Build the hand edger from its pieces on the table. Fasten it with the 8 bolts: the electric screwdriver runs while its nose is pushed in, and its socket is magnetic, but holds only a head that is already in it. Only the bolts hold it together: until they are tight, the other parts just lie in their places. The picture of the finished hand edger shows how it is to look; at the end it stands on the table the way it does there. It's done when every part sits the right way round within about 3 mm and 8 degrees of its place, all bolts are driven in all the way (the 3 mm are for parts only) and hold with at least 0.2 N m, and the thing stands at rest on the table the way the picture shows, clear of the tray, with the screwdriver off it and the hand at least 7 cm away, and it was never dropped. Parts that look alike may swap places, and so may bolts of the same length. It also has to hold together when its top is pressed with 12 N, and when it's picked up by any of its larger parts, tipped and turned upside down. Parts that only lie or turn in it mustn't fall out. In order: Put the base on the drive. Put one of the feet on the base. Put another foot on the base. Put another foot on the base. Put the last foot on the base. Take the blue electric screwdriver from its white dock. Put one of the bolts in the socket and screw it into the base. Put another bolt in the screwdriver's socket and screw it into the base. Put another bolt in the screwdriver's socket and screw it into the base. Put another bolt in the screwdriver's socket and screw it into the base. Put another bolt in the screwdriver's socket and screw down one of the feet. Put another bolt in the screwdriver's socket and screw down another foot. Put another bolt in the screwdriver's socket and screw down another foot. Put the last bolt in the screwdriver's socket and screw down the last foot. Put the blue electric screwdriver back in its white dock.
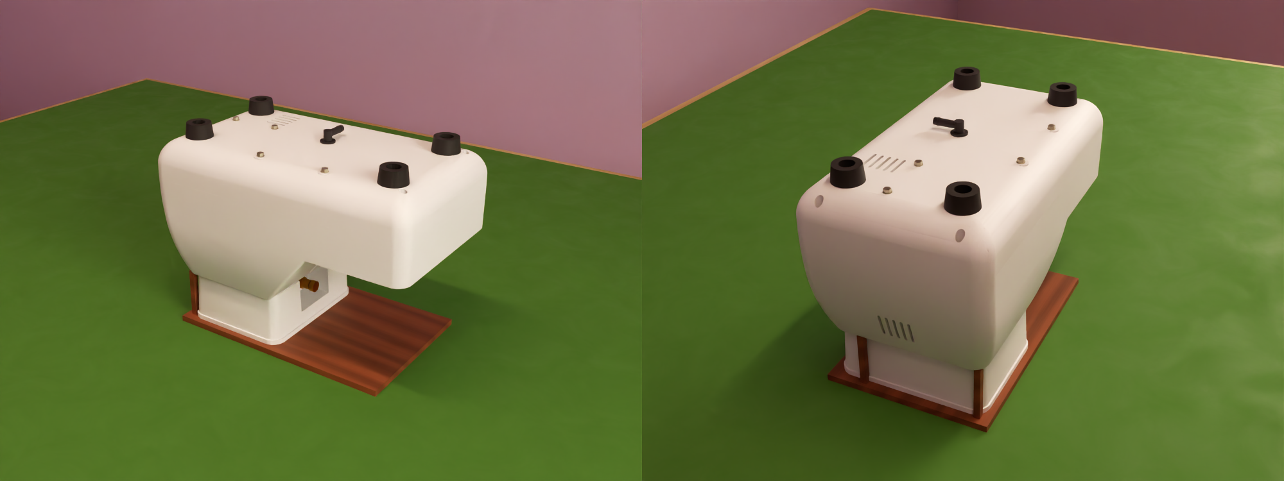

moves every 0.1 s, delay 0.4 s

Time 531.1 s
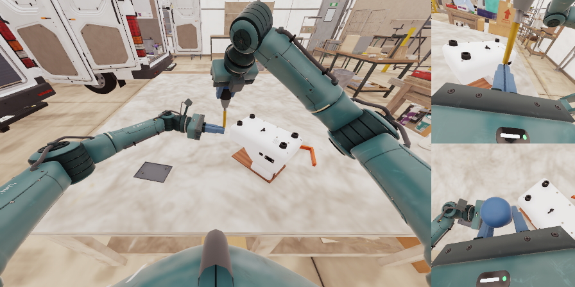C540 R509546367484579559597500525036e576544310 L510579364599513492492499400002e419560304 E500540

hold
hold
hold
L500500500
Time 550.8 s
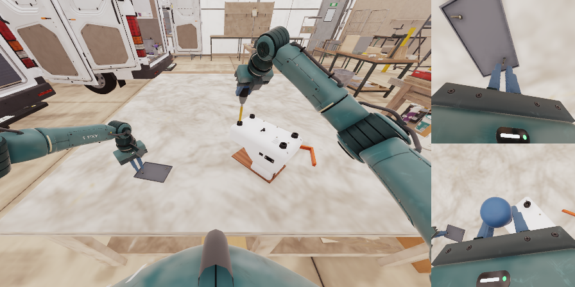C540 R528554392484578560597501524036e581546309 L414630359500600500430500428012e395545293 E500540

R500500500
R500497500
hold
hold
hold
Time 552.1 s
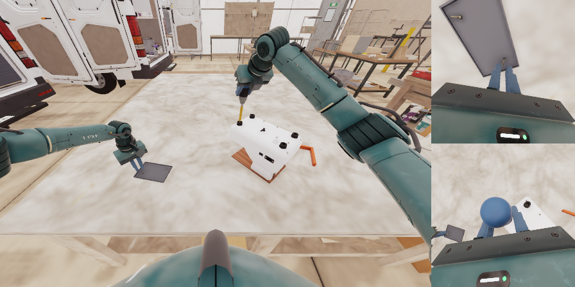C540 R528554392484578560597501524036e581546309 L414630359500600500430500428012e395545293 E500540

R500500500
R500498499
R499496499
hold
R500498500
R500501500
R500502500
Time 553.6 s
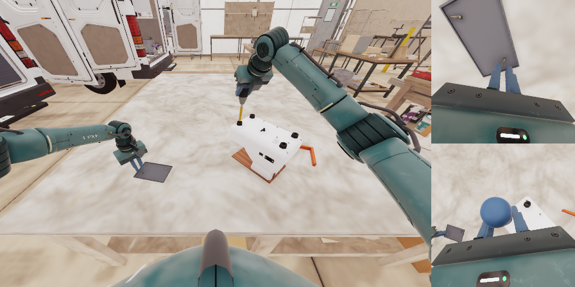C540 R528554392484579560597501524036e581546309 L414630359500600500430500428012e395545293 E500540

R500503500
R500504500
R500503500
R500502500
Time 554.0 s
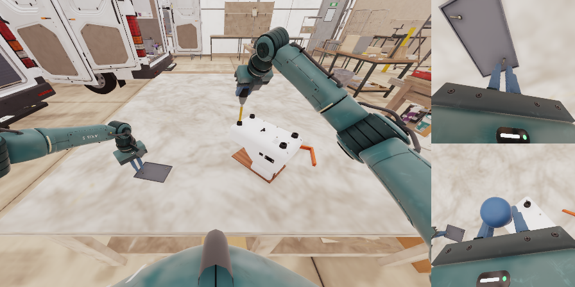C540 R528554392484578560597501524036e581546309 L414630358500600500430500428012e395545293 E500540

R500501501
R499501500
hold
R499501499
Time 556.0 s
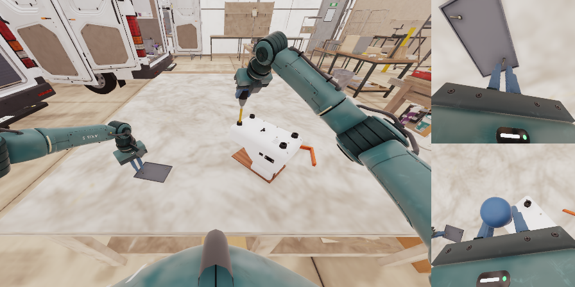C540 R528556392484578560597501524036e582547309 L414630358500600500430500428012e395545293 E500540

hold
hold
R500500500
hold
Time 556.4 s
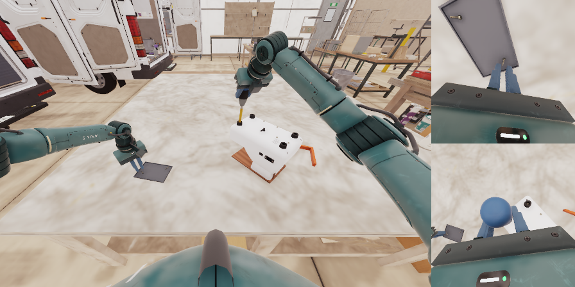C540 R528556392484579560597501524036e581547309 L414630358500600500430500428012e395545293 E500540

hold
hold
hold
hold
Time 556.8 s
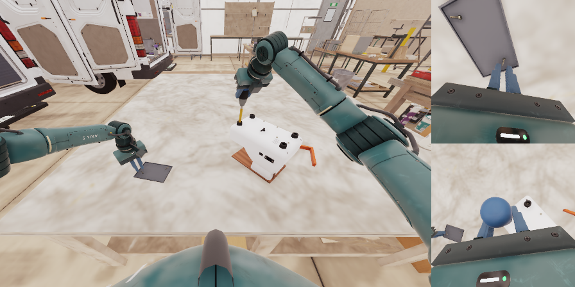C540 R528556392484579560597501524036e582547309 L414630358500600500430500428012e395545293 E500540

R500502500
R500503500
R500504501
R500505501
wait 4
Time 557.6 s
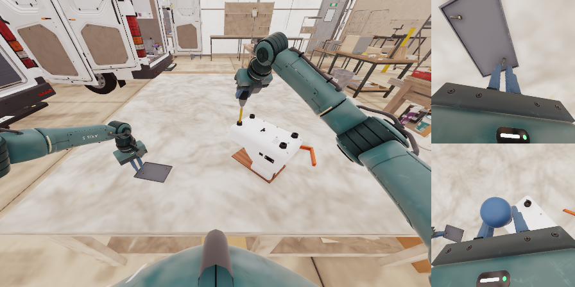C540 R528556392484578560597501524036e582548309 L414630359500600500430500428012e395545293 E500540

Re497506501
R500504501 Le501497501
R500505501
hold
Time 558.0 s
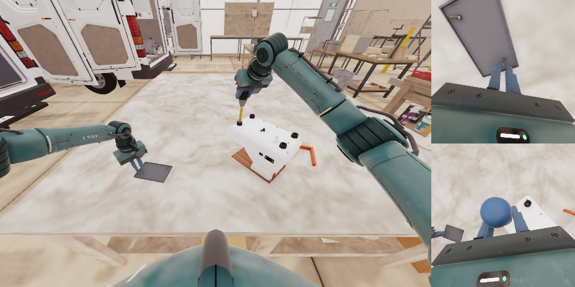C540 R528556392484578560597501524036e582548309 L414630359500600500430500428012e395545293 E500540

R500506501
hold
R500505501
R500505501
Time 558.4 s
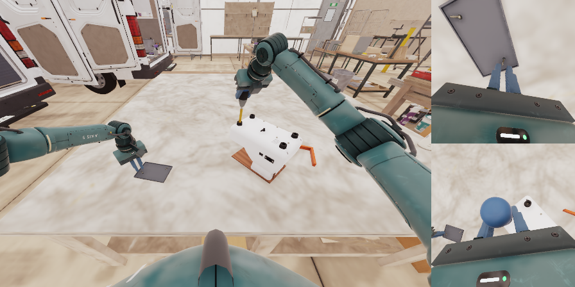C540 R528557392484578560597501524036e581549309 L414630359500600500430500428012e395545293 E500540

R500506501
hold
hold
hold
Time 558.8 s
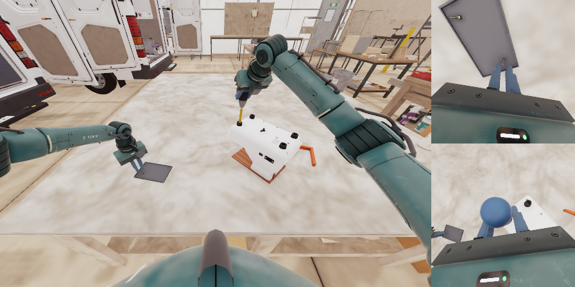C540 R528557392484578560597501524036e582549309 L414631359500600500430500428012e395545293 E500540

hold
R500506501
hold
hold
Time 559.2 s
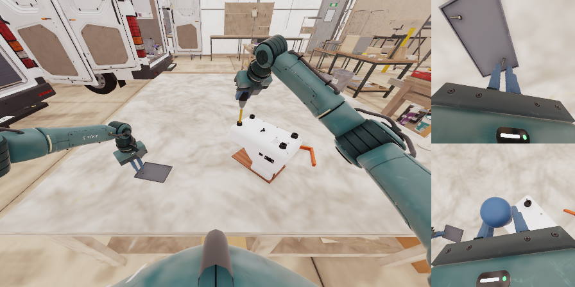C540 R528557392484578560597501524036e582549309 L414630359500600500430500428012e395545293 E500540

hold
R500506501
hold
hold
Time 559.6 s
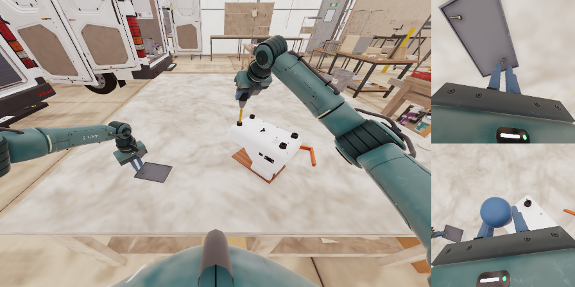C540 R528558392484578560597501524036e582549309 L414630359500600500430500428012e395545293 E500540

hold
R500506501
hold
hold
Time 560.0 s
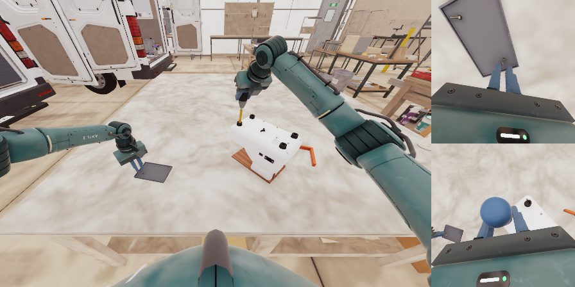C540 R528558392484578560597501524036e582550309 L414630359500600500430500428012e395545293 E500540

hold
R500506501
hold
hold
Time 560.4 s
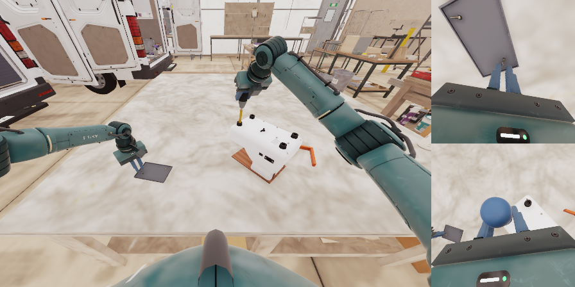C540 R528558392484578560597501524036e582550309 L414630359500600500430500428012e395545293 E500540

R500506501
hold
hold
hold
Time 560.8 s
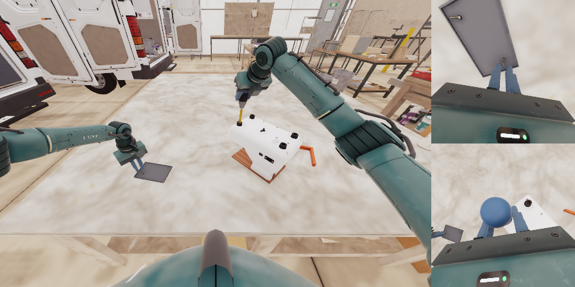C540 R528558392484578560597501524036e582550309 L414630359500600500430500428012e395545293 E500540

R500506501
hold
hold
hold
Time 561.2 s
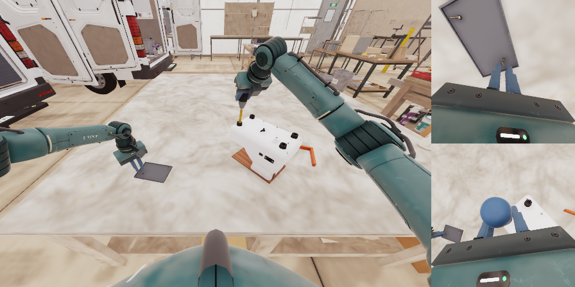C540 R528558392484578560597501524036e582550309 L414630359500600500430500428012e395545293 E500540

R500506501
hold
hold
hold
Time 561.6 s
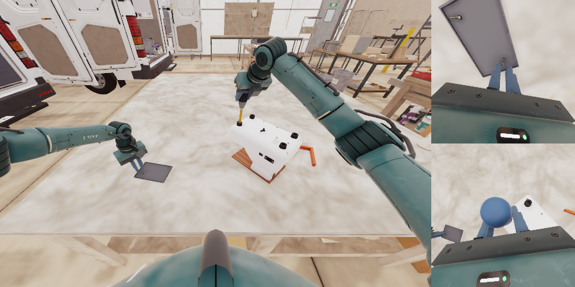C540 R528558392484578560597501524036e582550309 L414630359500600500430500428012e395545293 E500540

R500506501
hold
hold
hold
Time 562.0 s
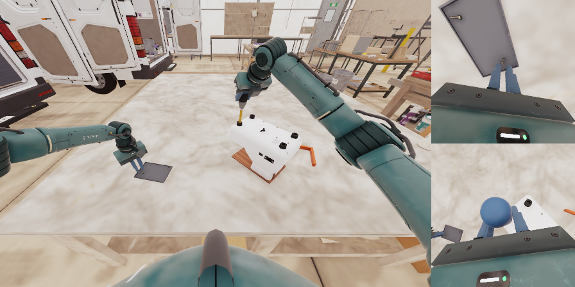C540 R528559392484578560597501524036e582550309 L414630359500600500430500428012e395545293 E500540

hold
R500506501
hold
hold
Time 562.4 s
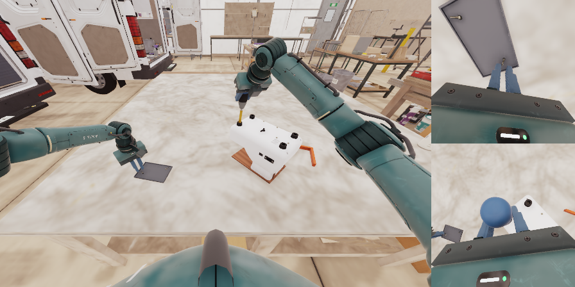C540 R528559392484578560597501525036e582550309 L414630359500600500430500428012e395545293 E500540

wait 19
L502504499
L505507497
L506509495500499500500
L506509495
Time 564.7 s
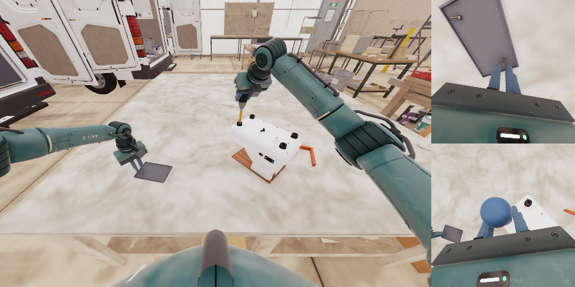C540 R528559392484578560597501524036e582550309 L414630359500600500430500428012e395545293 E500540

L503509497
L501507499
L501505500
L501503500
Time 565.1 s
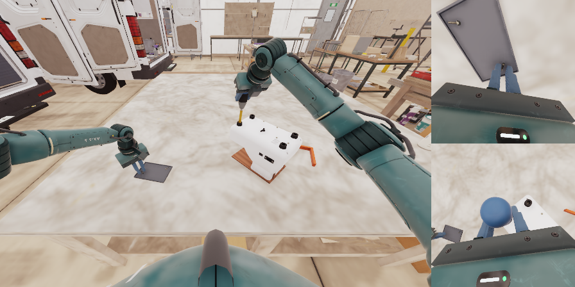C540 R528559392484578560597501524036e582550309 L416634357500600500431500428012e395546293 E500540

hold
L500502500500500500495
hold
hold
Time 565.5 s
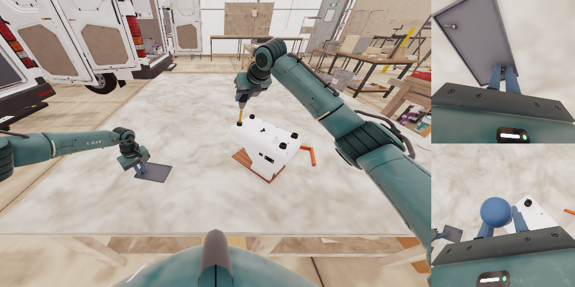C540 R528559392484578560597501524036e582550309 L417636356500600500431500428012e395546293 E500540

hold
hold
hold
hold
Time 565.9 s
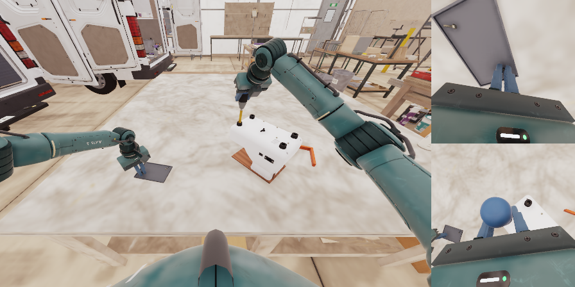C540 R528559392484578561597501524036e582550309 L416636356500600500431500428007e395546293 E500540

L502501500
L504500500
L505500499
L506500499
hold
L502500500500500500504
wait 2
